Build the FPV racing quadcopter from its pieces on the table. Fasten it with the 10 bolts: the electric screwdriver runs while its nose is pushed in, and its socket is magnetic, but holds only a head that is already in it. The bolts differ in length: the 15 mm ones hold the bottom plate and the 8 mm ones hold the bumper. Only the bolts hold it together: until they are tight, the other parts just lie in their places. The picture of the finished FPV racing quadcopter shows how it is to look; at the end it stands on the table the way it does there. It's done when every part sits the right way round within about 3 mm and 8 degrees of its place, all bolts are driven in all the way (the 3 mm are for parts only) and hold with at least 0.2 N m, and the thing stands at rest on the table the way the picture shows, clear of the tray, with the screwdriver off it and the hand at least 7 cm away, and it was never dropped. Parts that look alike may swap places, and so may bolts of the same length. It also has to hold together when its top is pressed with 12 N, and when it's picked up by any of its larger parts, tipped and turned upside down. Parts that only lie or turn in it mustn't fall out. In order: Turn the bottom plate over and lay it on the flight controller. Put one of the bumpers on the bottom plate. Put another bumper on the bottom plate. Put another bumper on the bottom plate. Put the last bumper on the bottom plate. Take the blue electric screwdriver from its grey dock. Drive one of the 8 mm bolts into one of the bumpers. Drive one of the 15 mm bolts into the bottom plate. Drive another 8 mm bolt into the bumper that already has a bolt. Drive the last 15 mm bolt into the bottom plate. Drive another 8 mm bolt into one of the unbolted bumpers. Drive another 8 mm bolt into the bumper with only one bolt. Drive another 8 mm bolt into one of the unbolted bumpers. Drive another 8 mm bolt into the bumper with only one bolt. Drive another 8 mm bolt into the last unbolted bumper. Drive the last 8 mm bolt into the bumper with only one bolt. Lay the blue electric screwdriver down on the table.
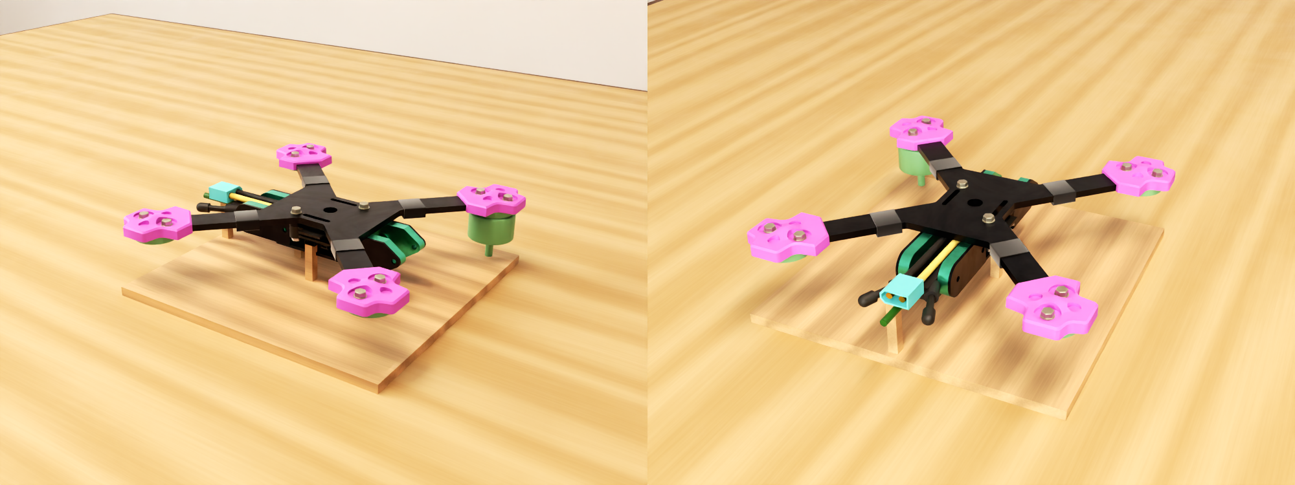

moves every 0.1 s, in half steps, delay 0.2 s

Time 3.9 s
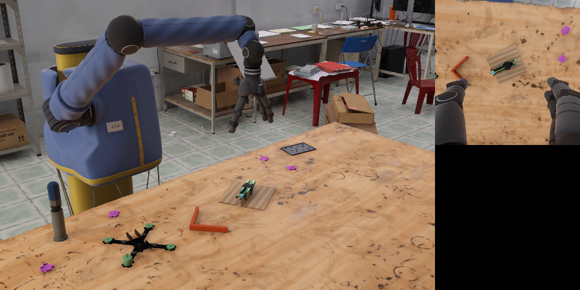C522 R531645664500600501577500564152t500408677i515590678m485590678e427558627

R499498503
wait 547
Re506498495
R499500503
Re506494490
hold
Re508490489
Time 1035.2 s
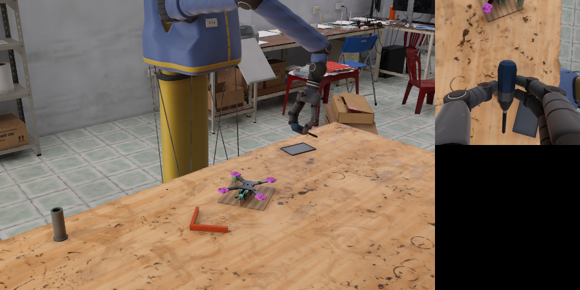C522 R590678738471594482445499583028t500472676i515522678m485522678e529535730

R471480454500576500500i500482493e465514473
R472478456500576500500e466500476
R473482458500576500500e460506473
R475480457500576500500
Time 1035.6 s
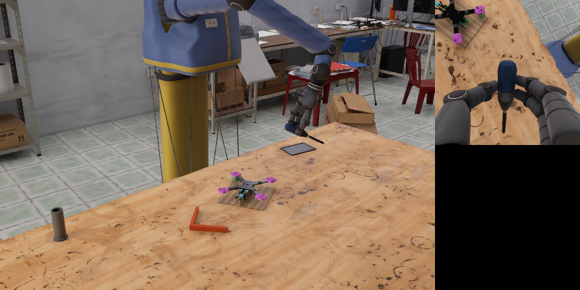C522 R584675728466594501498499600028t500472676i515522678m485522678e521535724

R472482456500578500500
R472484456500578500500e441512464
R472486456500576500500e438506468
R472484456500576500500
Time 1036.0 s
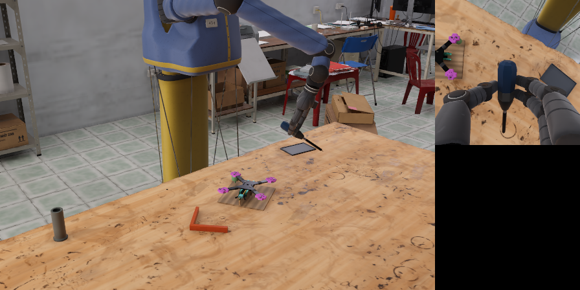C522 R578672718472594521558499581028t500472676i515522678m485522678e507538716

R468486457500578500500
R468482456500578500500e402532458
R471482458505574502500
R475484461515572504500
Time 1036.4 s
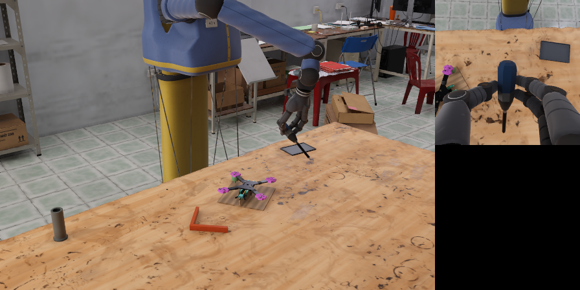C522 R573670710485594532590500543028t500472676i515522678m485522678e488542707

R475488461527570505500
R474488459534568501500
R471486458539566497500e406566481
R472486460540566490500
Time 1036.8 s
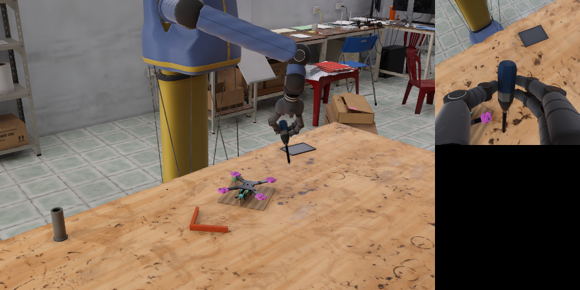C522 R568667700506585553599501487028t500472676i515522678m485522678e470553702

R471488463540564485500
R470488466535562481500e355582499
R470490466533558477500m500481492e351568509
R467486460536552469500e356558518
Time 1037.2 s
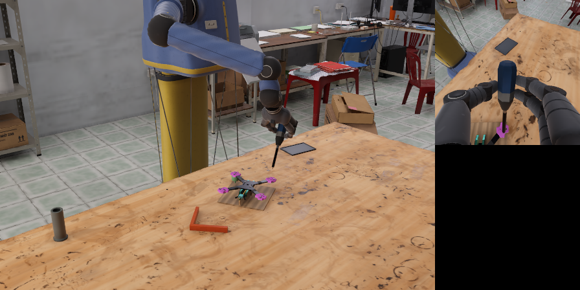C522 R562665692541566563583501445028t500472676i515522678m485522678e442569700

R464490457540540463500e380570522
R460488450542522458500m500481493
R465492450539508457500
R474498459532502465500
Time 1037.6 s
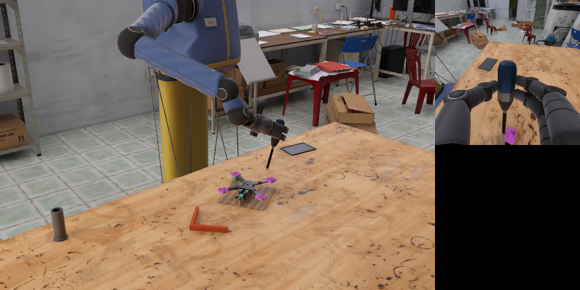C522 R556662683566539564569502428028t500472676i515522678m485522678e418581704

R483502473523500473500
R489500481515500481500
R489504486509502487500
R493512490
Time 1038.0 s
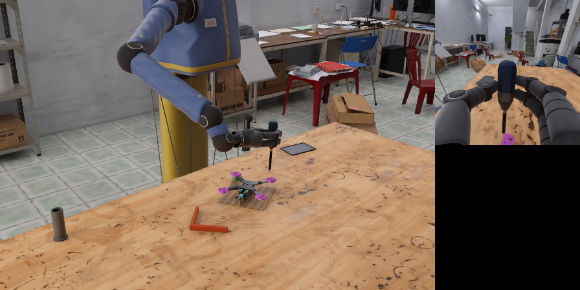C522 R551662675572513568569502427028t500472676i515522678m485522678e419593706

R496516497501500497500
R501508502
hold
hold
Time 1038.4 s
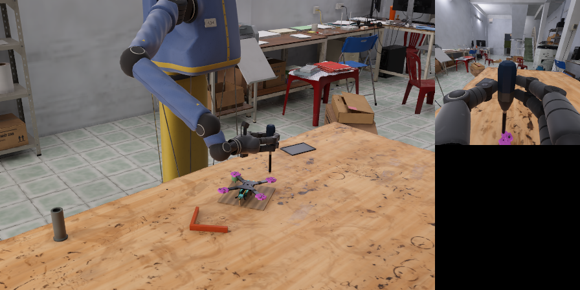C522 R550665673572510568569501427028t500472676i515522678m485522678e421597706

hold
hold
hold
hold
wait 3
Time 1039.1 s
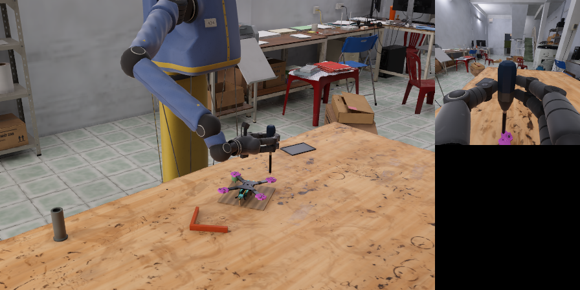C522 R550665673572510568569501427028t500472676i515522678m485522678e421597706

hold
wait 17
R500500504
R499506503499500503500
R499508503497500504500
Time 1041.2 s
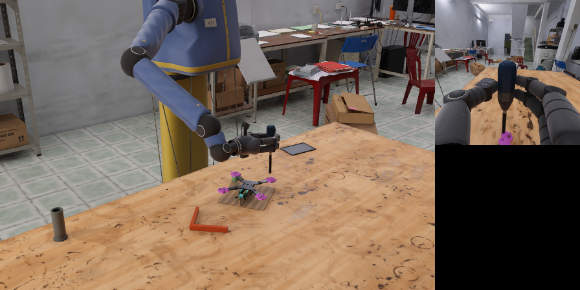C522 R550665673572510568569501427028t500472676i515522678m485522678e422597706

R499506503497500504500
R500506504
R499504503
R499502503
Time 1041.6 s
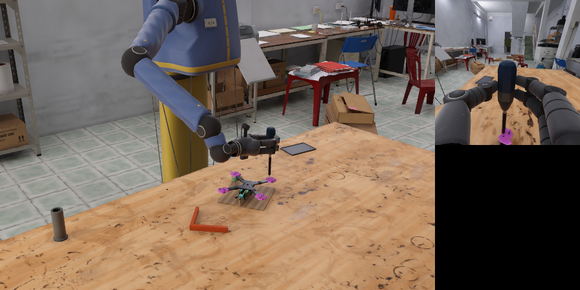C522 R550668673572512568569501427028t500472676i515522678m485522678e422596706

hold
hold
hold
hold
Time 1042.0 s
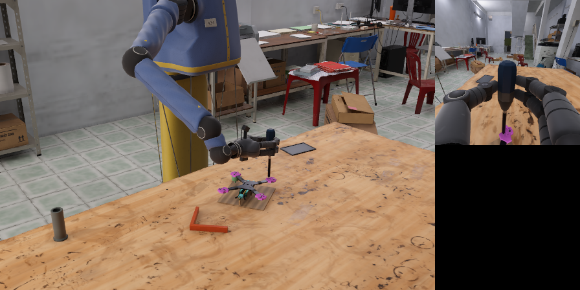C522 R550669672572512568569501427028t500472676i515522678m485522678e423596706

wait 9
R502496504
R502498504
R502498504
R501498502
R501498502
R500500504
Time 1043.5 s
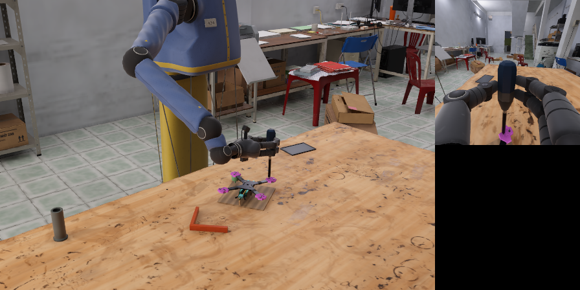C522 R550669672572512568569501427028t500472676i515522678m485522678e424597706

hold
hold
hold
hold
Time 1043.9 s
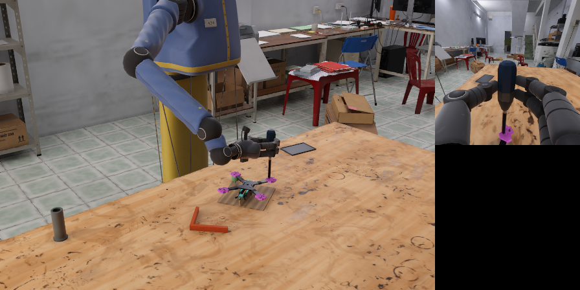C522 R550670672572512568569501427028t500472676i515522678m485522678e424597706

hold
hold
hold
hold
hold
hold
hold
hold
hold
hold
R500498504
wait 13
R499500503
R499506503i500482494
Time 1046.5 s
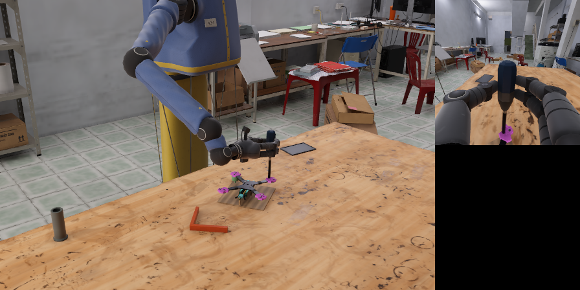C522 R550670673572512568569501427028t500472676i515522678m485522678e424597706

R502510504
R500510504
R500506504
hold
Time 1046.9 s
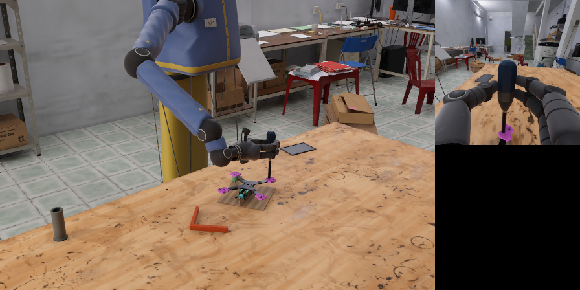C522 R550672672572512568569501427028t500472676i515522678m485522678e425598706

hold
hold
hold
hold
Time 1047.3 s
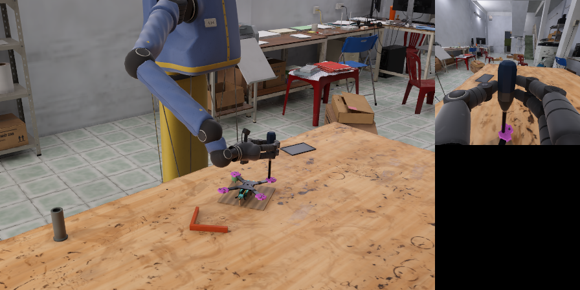C522 R550672672572512568569501427028t500472676i515522678m485522678e425598706

hold
hold
R498504505
hold
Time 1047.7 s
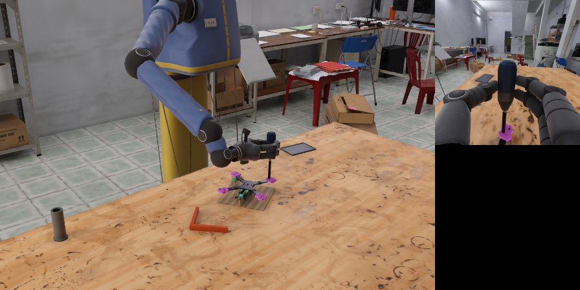C522 R550672672572512568569501427028t500472676i515522678m485522678e425598706

R499502503
R499502503
hold
hold
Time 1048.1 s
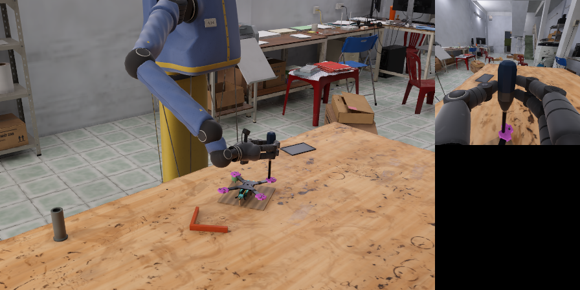C522 R550672672572512568569501427028t500472676i515522678m485522678e426598706

hold
hold
R498504505
hold
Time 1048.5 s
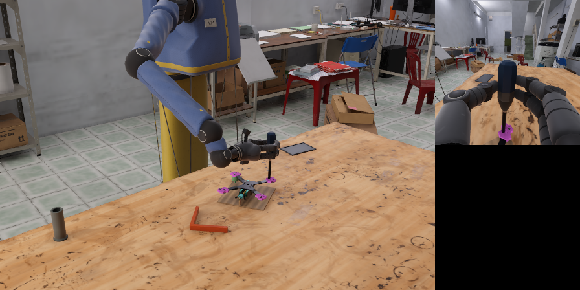C522 R550672672572512568569501427028t500472676i515522678m485522678e426598706

hold
hold
hold
hold
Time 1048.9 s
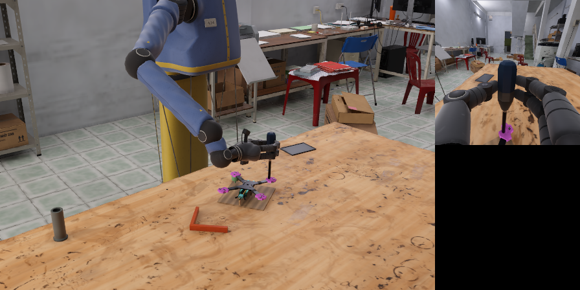C522 R550672672572512568569501427028t500472676i515522678m485522678e425598706

hold
hold
hold
R499504503
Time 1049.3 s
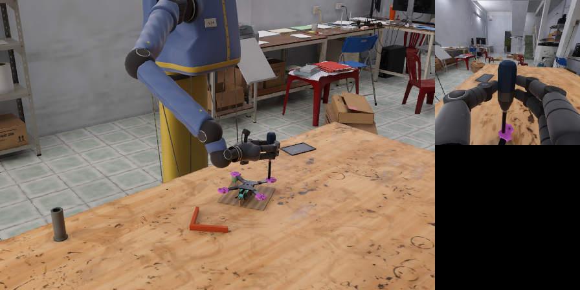C522 R550672672572512568569501427028t500472676i515522678m485522678e425598706

hold
Ri500480492
R499502503t500521493i500478491m500478491
Rt500522492i500480492
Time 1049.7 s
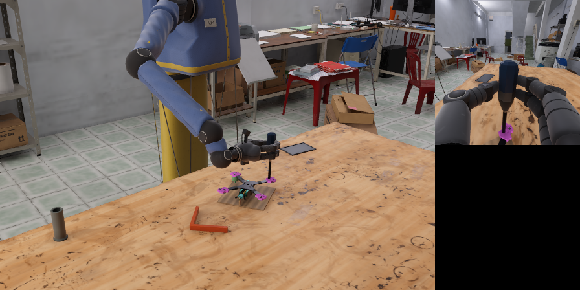C522 R550672672572512569569501428028t500473676i515523679m485523678e426598706

Rm500480492
Rt500523491m500481493
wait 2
Re566520499
R502500508497500504500
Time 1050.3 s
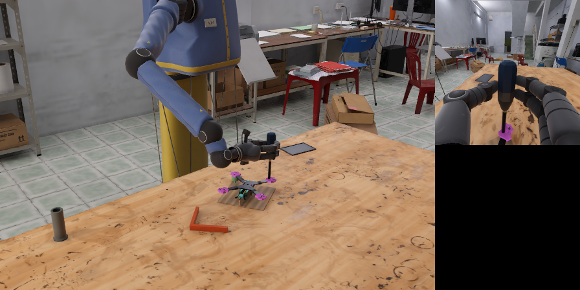C522 R550673672572512568569501427028t500472676i515522678m485523678e426598706

R510492515495500507500
R519490522488500512500
R526492532480498518500
R533492540476498525500
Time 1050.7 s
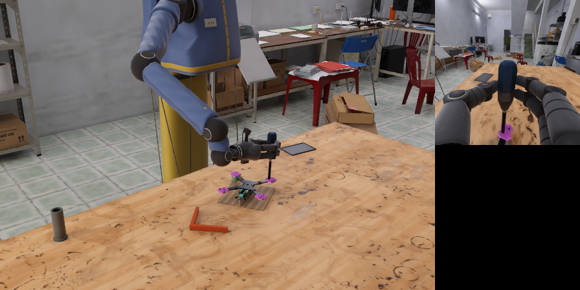C522 R552672674572518567568502426028t500472676i515523678m485523678e429600706

R534494539473500526500
R535498536473500526500
R533498535475500526500
R528494531479500521500
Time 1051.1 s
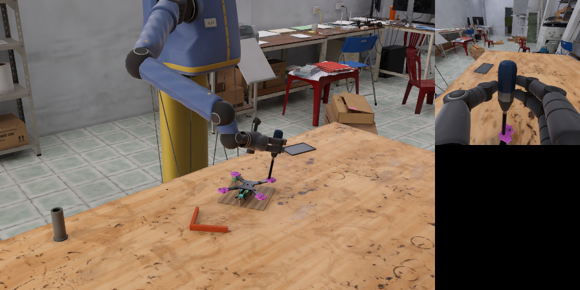C522 R559672681566543562568501427028t500472676i515523678m485523678e425596705

R524486526485500516500
R518476520491500509500
R515468517
R508472512
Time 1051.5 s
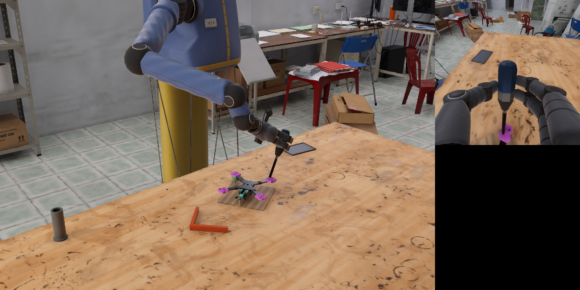C522 R564672686560557557568501427028t500472676i515523678m485523678e426592704

R504482509
hold
hold
hold
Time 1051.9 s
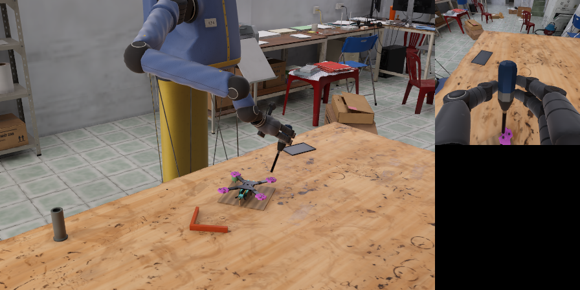C522 R566668687559558556568501427028t500472676i515522678m485523678e425591704

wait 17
Rt500523492
hold
hold
hold
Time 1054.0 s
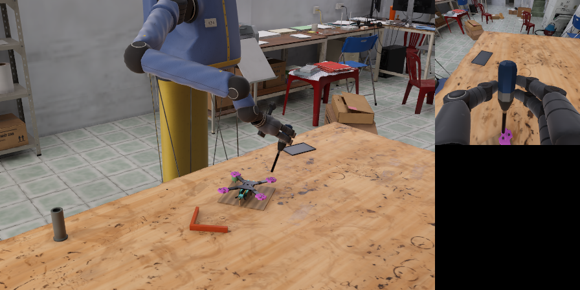C522 R566668687559558556568501427028t500472676i515522678m485522678e425591704

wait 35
R500486504
R501472506
R511468513
R527476523499500503500
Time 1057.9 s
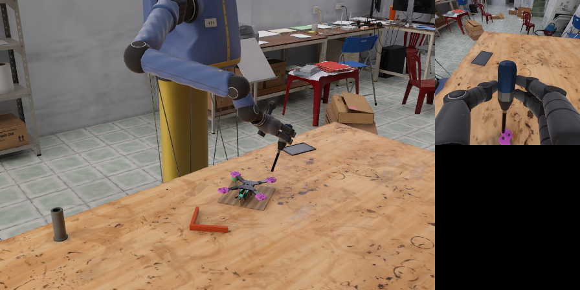C522 R566666687559558556568501427028t500472676i515522678m485522678e425591704

R532488525493498508500
R527494520485494516500
R525500519475492526500
R530504525466490534500
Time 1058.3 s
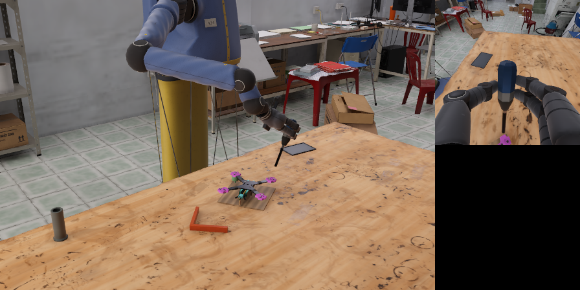C522 R571664691555564554569501428028t500472676i515522678m485522678e430589703

R533516531456486541500e605440487
R533528531447484548500
R529536528439482549500
R525542524438482550500e652452511
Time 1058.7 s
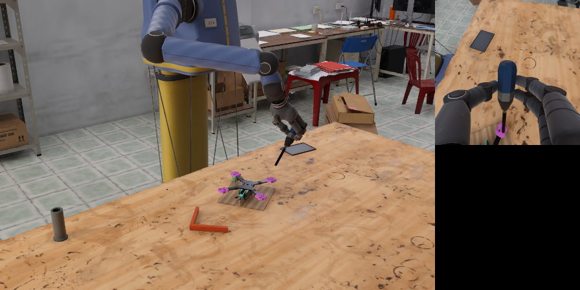C522 R577670696529589535575501434028t500472676i515522678m485522678e449578700

R521546521441482544500e654442519
R518550520447482537500e653428528
R511564514460478524500e625434529
R508586512481472511500e579478522
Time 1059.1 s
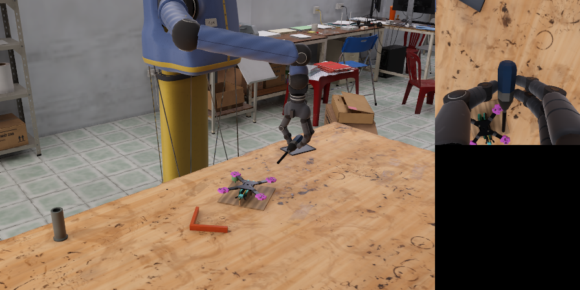C522 R582683699495600495584501446028t500472676i515522678m485522678e479565704

R502598508495470503500
R503594507498470501500
R505574506497476499500
R504560509499482498500
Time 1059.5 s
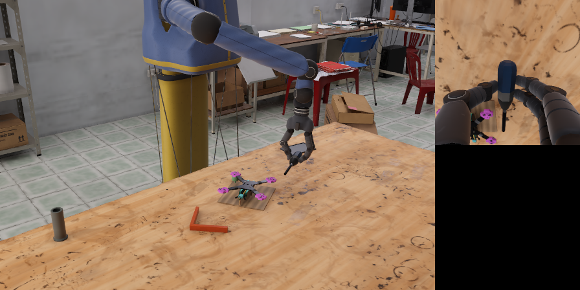C522 R583701700494599489593501463028t500472677i515522678m485522678e490567707

R503542505499490498500
R502528504
R500516504
R499504503
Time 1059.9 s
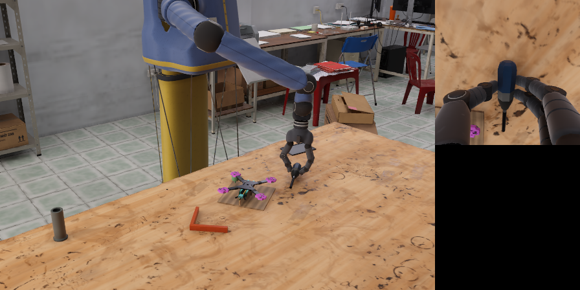C522 R584712701496599489596501471028t500472677i515522678m485522678e492573708

hold
hold
hold
hold
hold
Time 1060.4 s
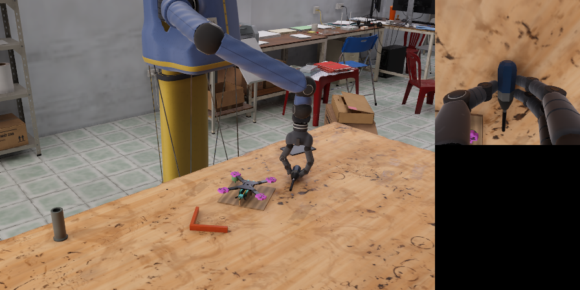C522 R583713701496599489596500471028t500472677i515522678m485522678e492574708

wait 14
R501494502498500501500
R501498502496500500500
R499502503494502496500
R497504504494502496500
R499502503
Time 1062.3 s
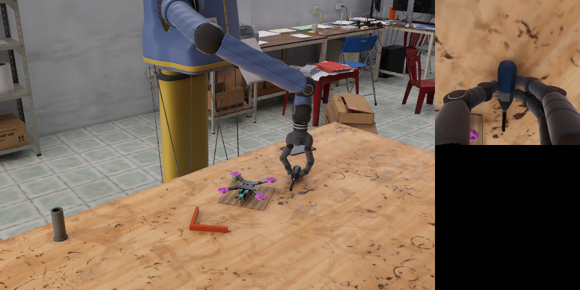C522 R583714700497599486595498470028t500472677i515522678m485522678e491575708

R501502502t500524491
R501504502
R499504503
R499502503
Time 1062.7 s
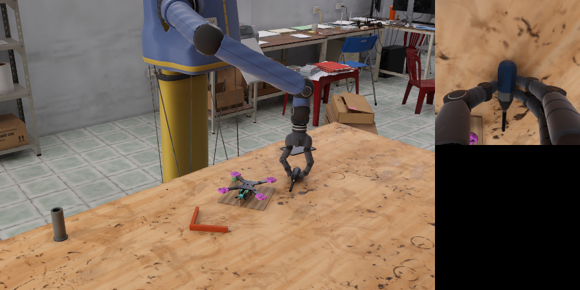C522 R584715700497599485595498470028t500472676i515522678m485522678e491576708

R499494503
hold
hold
hold
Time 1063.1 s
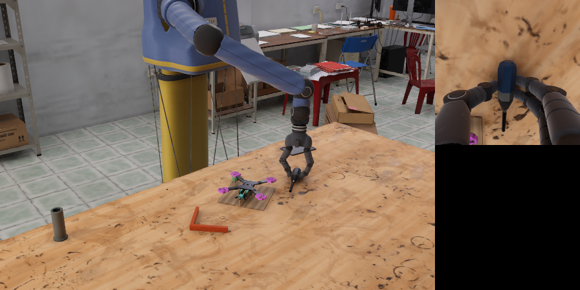C522 R583715700497599485595498470028t500472676i515522678m485522678e491576708

hold
hold
R499498503t500515495i500489496m500488496
Rt500503499i500498499m500498499
Rt500499500i500501500m500501500
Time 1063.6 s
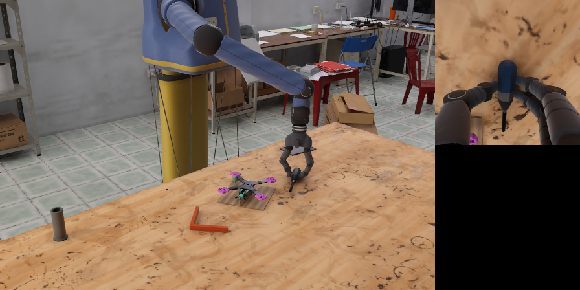C522 R583715700498599485595498470029t500471677i515523678m485523678e491576708

Rt500498500i500502500m500502500
Rt500497500i500503500m500503500
Rt500494500i500508500m500508500
Rt500489500i500513500m500513500
Rt500493500
Rt500497500
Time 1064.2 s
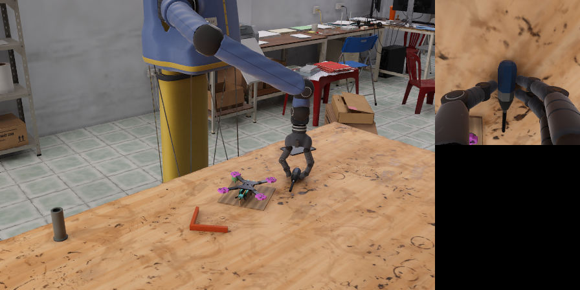C522 R583715700497599485595498470041t500465677i515529678m485529678e491576708

hold
R502492504
R502484504
R501474502
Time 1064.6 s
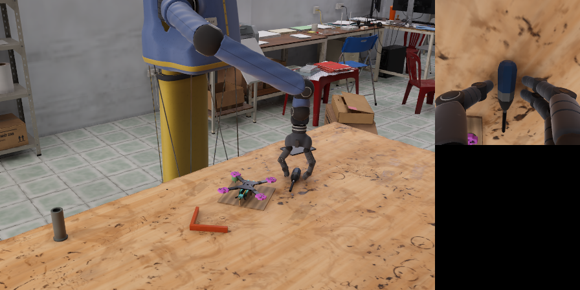C522 R583715700497599485595498470055t500460677i515538678m485538678e491576708

R500462500
R500450500
R501436502
R500426504e493460495
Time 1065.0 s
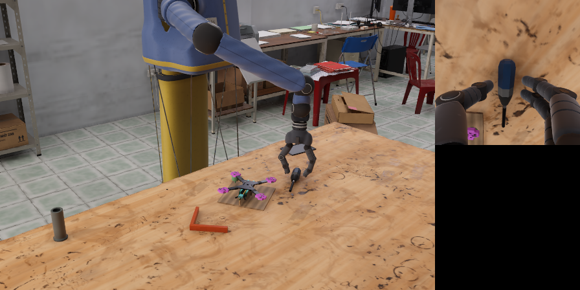C522 R584708700498599485595498470055t500460677i515538678m485538678e489572707

R498422505
R498426505
R497436504
R497452504e497474499
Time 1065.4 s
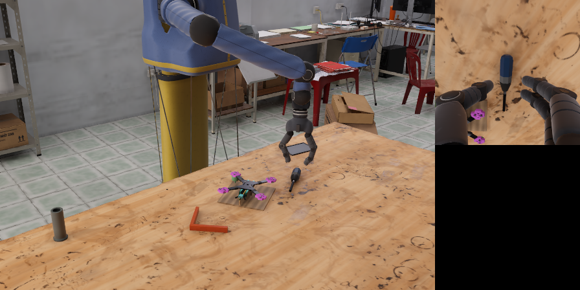C522 R583693700498599484595497470055t500460677i515538678m485538678e486563705

R499464503
R501474502
hold
hold
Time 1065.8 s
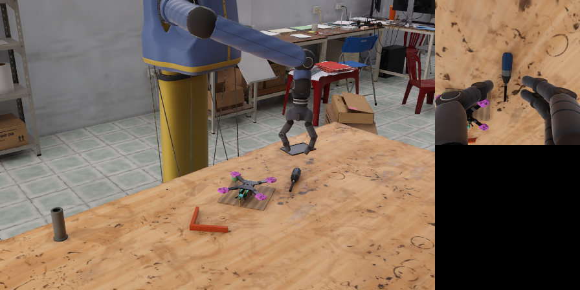C522 R583686701498599485595498470055t500460677i515538678m485538678e485558705

hold
R500496504
hold
hold
